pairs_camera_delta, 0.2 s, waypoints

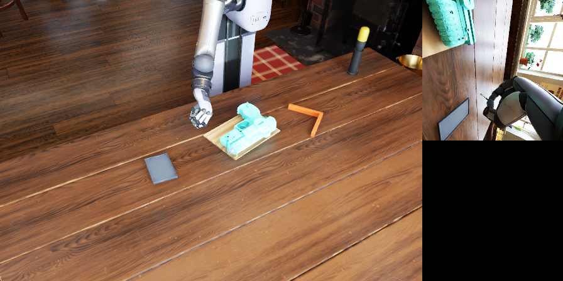R -57 -46 1195, -55 81 21, 59 55 -58, 0, tips 15 34 90, 16 45 91, 5 38 53, -8 36 47. Base. Camera 884, 1 -74 -67

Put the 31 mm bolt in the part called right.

position x=+0 y=+0 z=+0 thumb thumb_x=+1 thumb_y=+3 thumb_z=-2 index index_x=+0 index_y=-3 index_z=-1 middle middle_x=+0 middle_y=+0 middle_z=+1 ring ring_x=+0 ring_y=+0 ring_z=+1 | base forward=+11 left=+60 turn_left=+0.0
